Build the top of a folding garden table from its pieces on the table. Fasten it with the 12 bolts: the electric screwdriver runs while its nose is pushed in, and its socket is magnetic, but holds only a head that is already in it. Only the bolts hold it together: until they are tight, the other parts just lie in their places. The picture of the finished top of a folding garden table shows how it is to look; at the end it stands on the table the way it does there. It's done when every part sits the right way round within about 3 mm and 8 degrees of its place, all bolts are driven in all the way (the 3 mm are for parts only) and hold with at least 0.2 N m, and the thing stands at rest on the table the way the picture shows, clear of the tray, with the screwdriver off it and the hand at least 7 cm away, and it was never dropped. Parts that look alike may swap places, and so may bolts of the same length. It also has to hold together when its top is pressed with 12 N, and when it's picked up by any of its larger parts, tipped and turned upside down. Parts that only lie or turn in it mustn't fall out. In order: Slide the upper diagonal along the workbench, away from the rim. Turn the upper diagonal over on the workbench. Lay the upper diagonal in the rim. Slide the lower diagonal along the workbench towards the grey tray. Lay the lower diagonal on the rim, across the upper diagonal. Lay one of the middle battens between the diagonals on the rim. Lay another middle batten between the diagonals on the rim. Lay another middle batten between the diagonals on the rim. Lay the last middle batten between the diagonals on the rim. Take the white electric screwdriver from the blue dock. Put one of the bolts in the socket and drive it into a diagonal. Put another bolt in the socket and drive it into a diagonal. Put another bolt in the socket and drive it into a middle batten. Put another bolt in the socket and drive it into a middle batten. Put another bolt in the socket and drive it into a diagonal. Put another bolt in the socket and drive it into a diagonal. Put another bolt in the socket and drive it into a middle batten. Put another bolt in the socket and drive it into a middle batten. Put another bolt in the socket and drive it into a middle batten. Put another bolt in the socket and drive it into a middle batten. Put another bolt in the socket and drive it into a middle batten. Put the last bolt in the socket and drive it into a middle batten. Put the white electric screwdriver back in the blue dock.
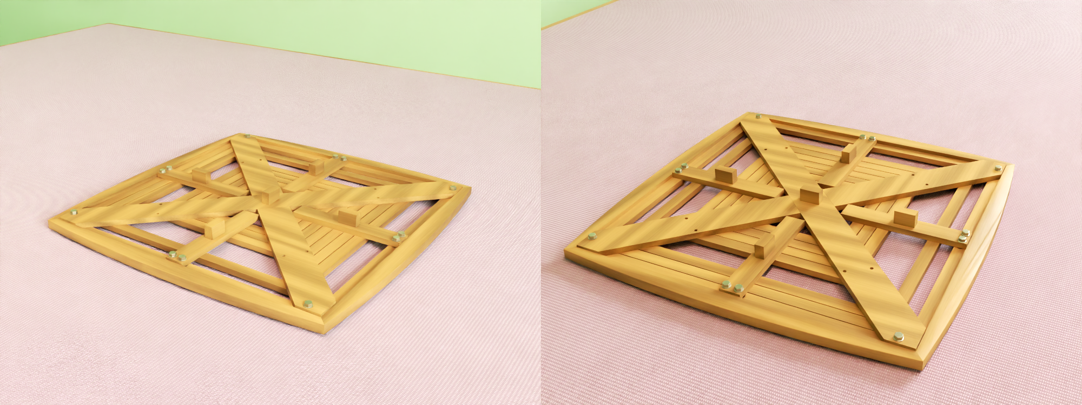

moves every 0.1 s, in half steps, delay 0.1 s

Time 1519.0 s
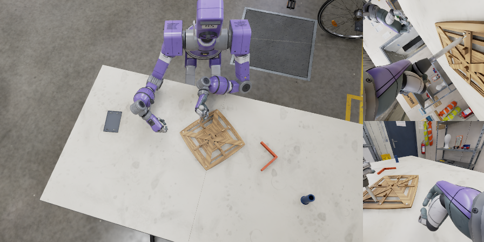C566 R464899418555582518533499405000t517536606i518557608m507544574r490540566e444894494 L527877420556505418583496556000t535436602i520462567m506462566r491465560e586899488

hold
Li500492490e504496491
Lm499492494r499493494e515478465
Le523460438
Le524450427
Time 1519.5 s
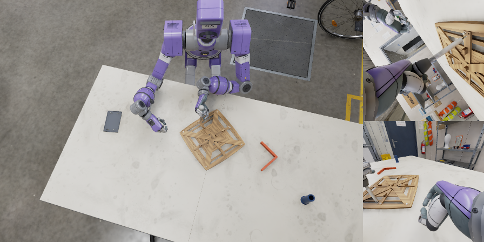C566 R464899418555582518533499405000t517536606i518557608m507544574r490540566e444894494 L527877420556505417583496556000t535436602i520462567m506463566r491465560e589895481

Le520446430
Li501492490e513442435
Le508438437
Le504436440
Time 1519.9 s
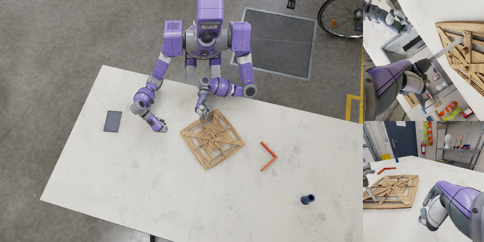C566 R464899418555582518533499405000t517536606i518557608m507544574r490540566e444894494 L527877420556504417583496556000t535436602i520462567m505462566r490465560e592887471

Le499434442
Le494434448
Le494454466
hold
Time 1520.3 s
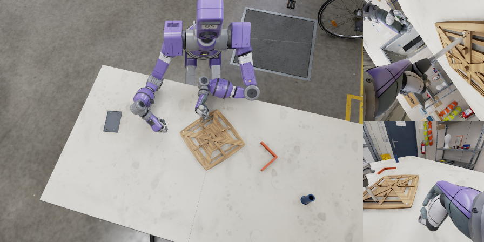C566 R464899418555582518533499405000t517536606i518557608m507544574r490540566e444894494 L527877420556504417583496556000t535436602i520462567m505462566r490465560e592871458

hold
Lr499493493
hold
hold
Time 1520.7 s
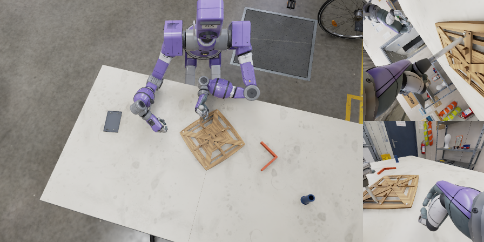C566 R464899418555582518533500405000t517536606i518557608m507544574r490540566e444894494 L527877420556505417583496556000t535436602i520462567m505462566r490465560e591871457

hold
hold
L500504500
L500508500m501492494
L500512500e502516510
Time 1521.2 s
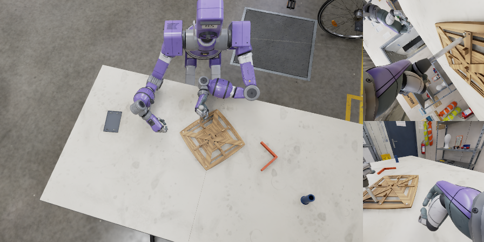C566 R464899418555582518533499405000t517536606i518557608m507544574r490540566e444894494 L527878420556505417583496556000t535436602i520462567m505462566r490465560e591871458

L500512500
L502510501e504520515
L500506500
L500506500
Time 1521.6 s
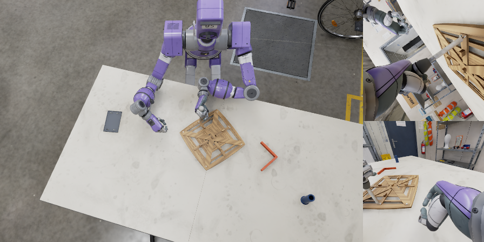C566 R464899418555582518533499405000t517536606i518557608m507544574r490540566e444895494 L527880420556505417583496556000t535436602i520462567m506463566r490465560e592875460

L500506500m499492494
hold
L500502500
Lr500492493
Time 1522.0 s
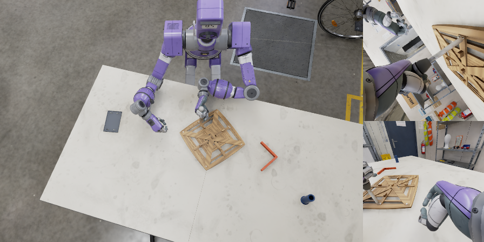C566 R464899418555582518533499405000t517536606i518557608m507544574r490540566e444895494 L527881420556505417583496556000t535436602i520462566m505463566r490465560e592875461

hold
L500500500
hold
hold
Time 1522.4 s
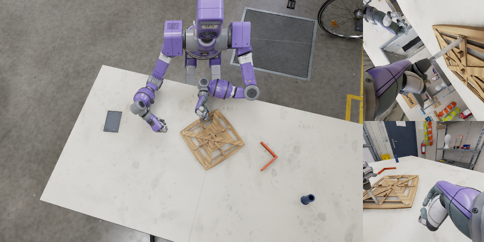C566 R464899418555582518533499405000t517536606i518557608m507544574r490540566e444895494 L527881420556505417583496556000t535436602i520462566m505463566r491465560e592875461

hold
hold
hold
hold
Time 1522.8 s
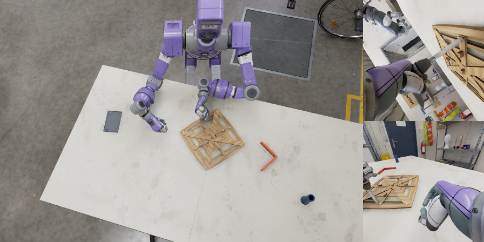C566 R464899418555582518533499405000t517536606i518557608m507544574r490540566e444895494 L527881420556505417583496556000t535436602i520462566m505463566r491465560e592875461

hold
hold
hold
hold
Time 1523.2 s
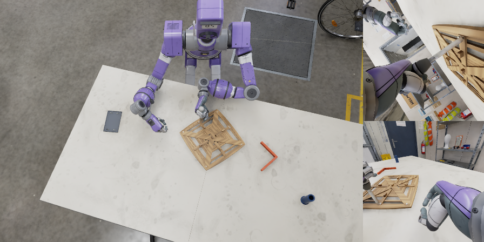C566 R464899418555582518533499405000t517536606i518557608m507544574r490540566e444895494 L527881420556505417583496556000t535436602i520462566m505463566r491465560e592875461

Lm501492494
hold
hold
Lm500492494
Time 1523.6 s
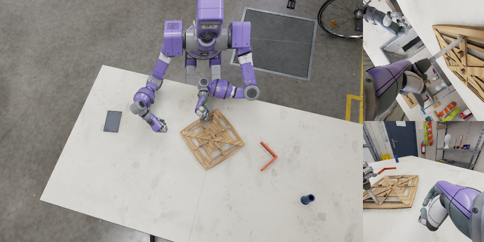C566 R464899418555582518533499405000t517536606i518557608m507544574r490540566e444895494 L527881420556505417583496556000t535436602i520462566m506463566r491465560e592875461

hold
hold
hold
hold
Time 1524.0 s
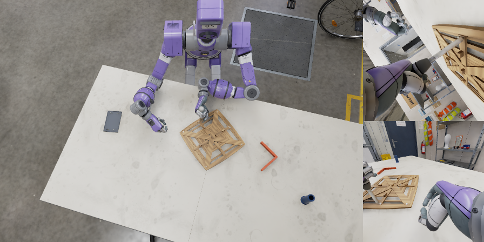C566 R464899418555582518533499405000t517536606i518557608m507544574r490540566e444895494 L527881420556505417583496556000t535436602i520462566m506463566r491465560e592875460

Li501492491
Lm499492494
hold
hold
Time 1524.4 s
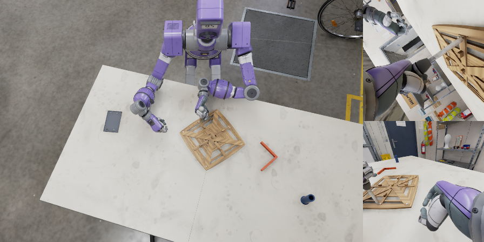C566 R464899418555582518533499405000t517536606i518557608m507544574r490540566e444895494 L527881420556505417583496556000t535436602i520462567m505463566r491465560e592875461

Lr499493494
hold
hold
Lm500492494
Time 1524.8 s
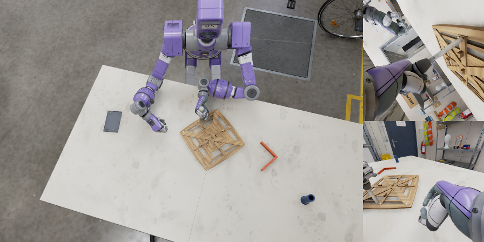C566 R464899418555582518533499405000t517536606i518557608m507544574r490540566e444895494 L527881420556505417583496556000t535436602i520462567m505463566r490465560e592875461

hold
hold
hold
hold
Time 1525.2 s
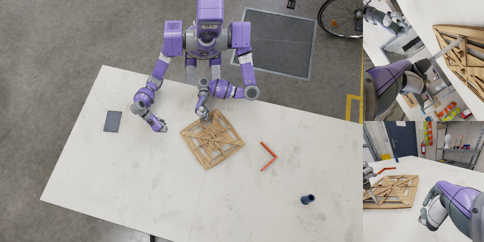C566 R464899418555582518533499405000t517536606i518557608m507544574r490540566e444895494 L527881420556505417583496556000t535436602i520462567m505463566r490465560e592875461

hold
hold
hold
hold
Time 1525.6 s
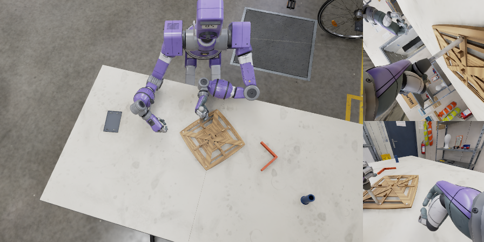C566 R464899418555582518533499405000t517536606i518557608m507544574r490540566e444895494 L527881420556505417583496556000t535436602i520462567m505463566r490465560e592875461

hold
hold
Lr499493493
Lm501492494
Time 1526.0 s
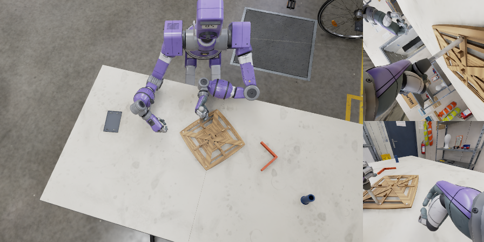C566 R464899418555582518533499405000t517536606i518557608m507544574r490540566e444895494 L527881420556505417583496556000t535436602i520462567m505463566r490465560e592875461

hold
hold
Lm500492494
hold
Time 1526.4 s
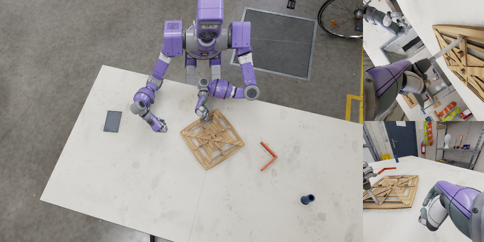C566 R464899418555582518533499405000t517536606i518557608m507544574r490540566e444895494 L527881420556505417583496556000t535436602i520462567m506463566r490465560e592875461

hold
Li501492490
Lr500492493
hold
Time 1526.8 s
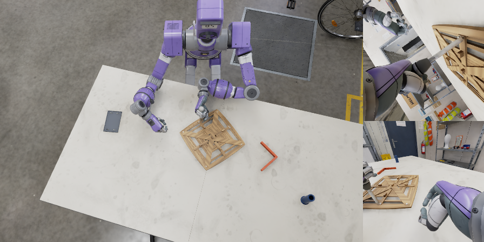C566 R464899418555582518533499405000t517536606i518557608m507544574r490540566e444895494 L527881420556505417583496556000t535436602i520462567m506463566r490465560e592875461

hold
Lm499492494
hold
hold
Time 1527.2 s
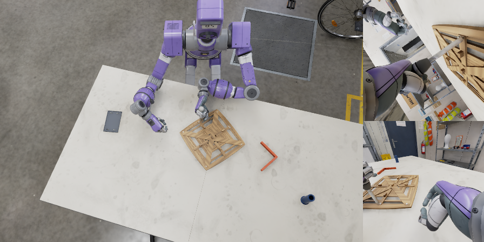C566 R464899418555582518533499405000t517536606i518557608m507544574r490540566e444895494 L527881420556505417583496556000t535436602i520462567m505463566r491465560e592875461

hold
hold
hold
hold
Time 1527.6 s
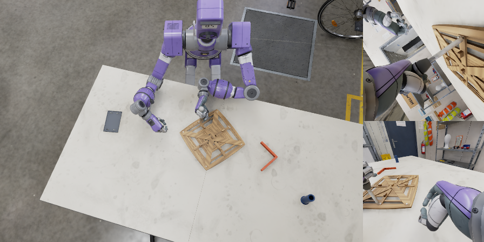C566 R464899418555582518533499405000t517536606i518557608m507544574r490540566e444895494 L527881420556505417583496556000t535436602i520462567m505463566r491465560e592875461

Lm500492494
hold
hold
hold
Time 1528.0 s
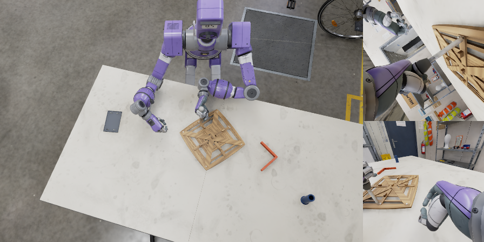C566 R464899418555582518533499405000t517536606i518557608m507544574r490540566e444895494 L527881420556505417583496556000t535436602i520462567m505463566r491465560e592875461

hold
hold
hold
hold
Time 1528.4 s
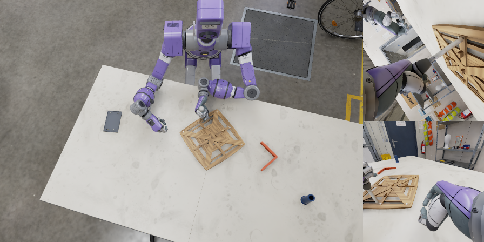C566 R464899418555582518533499405000t517536606i518557608m507544574r490540566e444895494 L527881420556505417583496556000t535436602i520462567m505463566r491465560e592875460

hold
hold
L500502500
L500504500
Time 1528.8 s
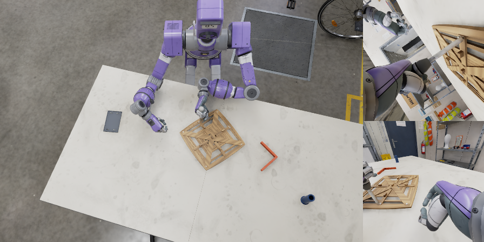C566 R464899418555582518533499405000t517536606i518557608m507544574r490540566e444895494 L527881420556505417583496556000t535436602i520462567m505463566r491465560e592875461

Lr499493493
L500506500
hold
Lm501492494
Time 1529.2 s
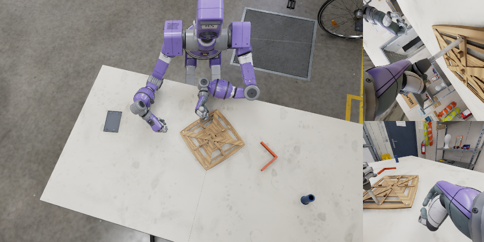C566 R464899418555582518533499405000t517536606i518557608m507544574r490540566e444895494 L527882420556506417583496556000t535436602i520462566m505463566r490465560e592875461

L500506500
Li500492491
hold
hold
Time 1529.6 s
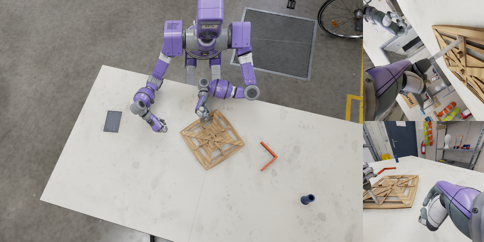C566 R464899418555582518533499405000t517536606i518557608m507544574r490540566e444895494 L527882420556506417583496556000t535436602i520462567m506463566r490465560e593875461

L500506500m500492494
hold
hold
hold
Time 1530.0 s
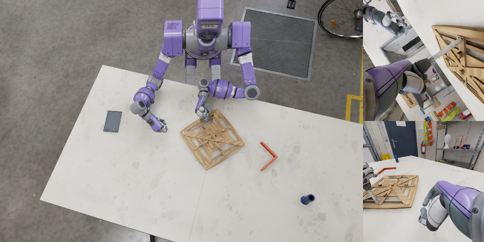C566 R464899418555582518533499405000t517536606i518557608m507544574r490540566e444895494 L527882420556506417583496556000t535436602i520462567m506463566r490465560e593875461

L500506500r499492494
Lm499492494
Li501492491
L499506502
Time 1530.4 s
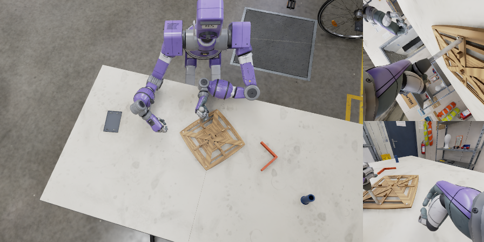C566 R464899418555582518533499405000t517536606i518557608m507544574r490540566e444895494 L527882420556506417583496556000t535436602i520462567m505462566r490465560e593875461

hold
Lr500493493
L500506500
hold
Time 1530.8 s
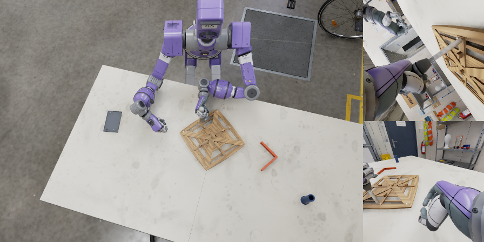C566 R464899418555582518533499405000t517536606i518557608m507544574r490540566e444895494 L527882420556506417583496556000t535436602i520462567m505462566r490465560e593876461

hold
Lm501492494
Le489644650
hold
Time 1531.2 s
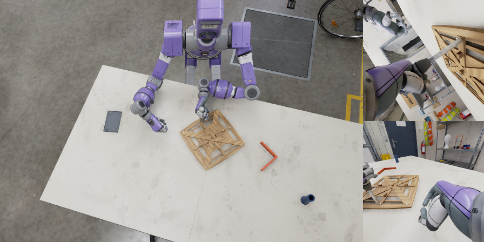C566 R464899418555582518533499405000t517536606i518557608m507544574r490540566e444894494 L526882420555507417584496555000t535436602i520462567m506463566r490465560e592882466

Li502492490
hold
hold
hold
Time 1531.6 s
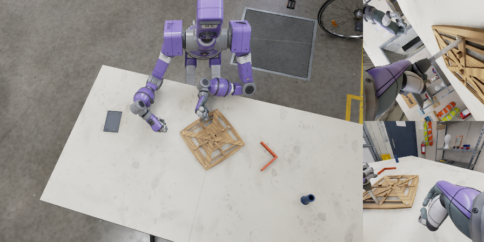C566 R464899418555582518533499405000t517536606i518557608m507544574r490540566e444895494 L527882420556506418583496556000t535436602i521462566m506463566r491465560e591894480

hold
hold
L500506500
Lm499492495
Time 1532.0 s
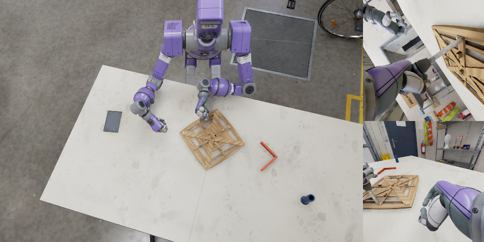C566 R464899418555582518533499405000t517536606i518557608m507544574r490540566e444895494 L527882420556506418583496556000t535436602i521462566m506463566r491465560e591894480

L500508500i500492491
Lr499492494
hold
Lm500492494
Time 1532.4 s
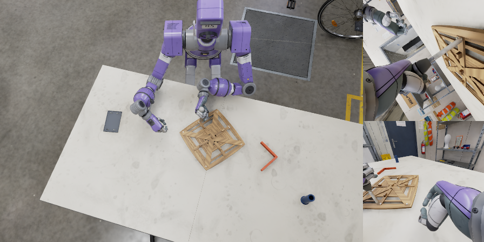C566 R464899418555582518533499405000t517536606i518557608m507544574r490540566e444895494 L527883420556506418583497556000t535436602i520462566m505462566r490465560e591894480

hold
Lr500492494
L500508500
hold
